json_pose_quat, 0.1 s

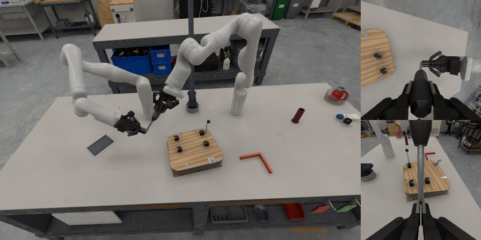R 401 -306 223, 0 80 -59, 100 0 0, 2. L 401 -185 380, 1 -51 -86, 0 -86 51, 30. Camera 1043 -77 929, -71 -2 -71, 2 100 -5
{"right": {"position": [0.401, -0.306, 0.223], "rotation": [0.319, -0.632, -0.630, -0.319], "gripper": 0.002}, "left": {"position": [0.401, -0.185, 0.380], "rotation": [0.266, 0.964, 0.001, 0.006], "gripper": 0.030}}

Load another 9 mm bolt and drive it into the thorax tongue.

{"right": {"position": [0.401, -0.305, 0.223], "rotation": [0.320, -0.632, -0.630, -0.319], "gripper": 0.017}, "left": {"position": [0.401, -0.186, 0.380], "rotation": [0.269, 0.963, 0.001, 0.006], "gripper": 0.020}}
